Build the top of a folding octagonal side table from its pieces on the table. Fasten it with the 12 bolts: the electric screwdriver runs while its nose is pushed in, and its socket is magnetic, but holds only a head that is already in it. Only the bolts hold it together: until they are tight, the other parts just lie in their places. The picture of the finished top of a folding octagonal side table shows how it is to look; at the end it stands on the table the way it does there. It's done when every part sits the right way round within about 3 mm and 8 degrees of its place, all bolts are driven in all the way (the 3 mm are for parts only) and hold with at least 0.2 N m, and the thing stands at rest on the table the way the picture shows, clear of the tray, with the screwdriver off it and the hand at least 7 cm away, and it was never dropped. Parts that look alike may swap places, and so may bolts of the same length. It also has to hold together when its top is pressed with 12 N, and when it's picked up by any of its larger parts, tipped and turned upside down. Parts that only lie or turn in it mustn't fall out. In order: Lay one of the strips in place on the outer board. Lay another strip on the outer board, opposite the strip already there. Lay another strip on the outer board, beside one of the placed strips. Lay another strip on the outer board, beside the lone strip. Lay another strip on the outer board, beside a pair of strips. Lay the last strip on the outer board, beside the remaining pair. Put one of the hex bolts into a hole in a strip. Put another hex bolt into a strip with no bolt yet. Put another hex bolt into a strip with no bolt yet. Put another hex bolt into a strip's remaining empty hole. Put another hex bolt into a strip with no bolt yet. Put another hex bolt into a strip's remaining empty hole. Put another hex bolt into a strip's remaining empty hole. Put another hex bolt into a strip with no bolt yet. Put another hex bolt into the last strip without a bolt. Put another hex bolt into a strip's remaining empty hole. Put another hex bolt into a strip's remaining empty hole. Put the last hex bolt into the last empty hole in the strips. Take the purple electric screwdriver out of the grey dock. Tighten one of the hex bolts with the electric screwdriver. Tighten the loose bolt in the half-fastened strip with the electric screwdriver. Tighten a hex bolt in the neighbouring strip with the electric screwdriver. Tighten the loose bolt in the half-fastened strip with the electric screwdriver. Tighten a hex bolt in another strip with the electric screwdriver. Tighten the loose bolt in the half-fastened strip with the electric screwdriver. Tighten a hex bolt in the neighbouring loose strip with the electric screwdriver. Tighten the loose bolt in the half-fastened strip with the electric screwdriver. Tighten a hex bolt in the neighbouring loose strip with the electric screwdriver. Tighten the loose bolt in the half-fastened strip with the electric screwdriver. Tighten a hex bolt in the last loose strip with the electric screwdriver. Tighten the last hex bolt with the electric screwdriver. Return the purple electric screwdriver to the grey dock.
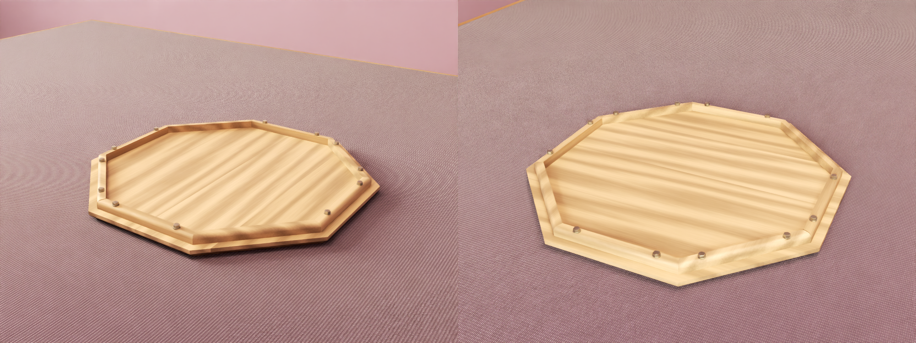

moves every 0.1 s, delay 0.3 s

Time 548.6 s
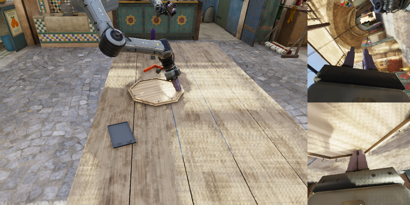C532 R540642510540589481541501591006e457559469 L532543605505479402563577487026e478513719

hold
hold
hold
hold
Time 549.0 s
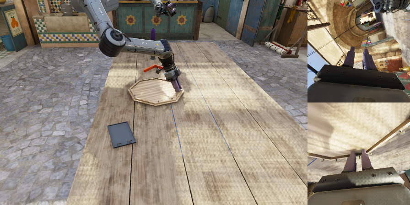C532 R540642510540589481541501591016e457559469 L532543605505479402563577487026e478513719

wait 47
R499497500
R499492500
R500488500
R501487500
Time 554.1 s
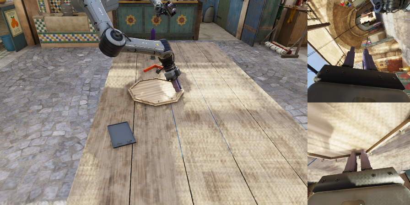C532 R540642510540589481541501591016e457559469 L532543605505479402563577487026e478513719

R500490500
R500495499
hold
hold
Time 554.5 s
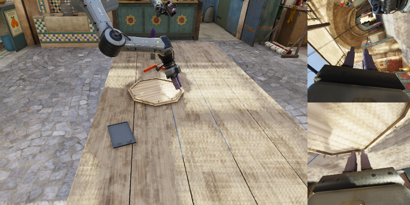C532 R540637511541589481540501591016e457559468 L532543605505479402563577487026e478513719

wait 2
R500500501
Re491511506
Re482520510
Re480522512
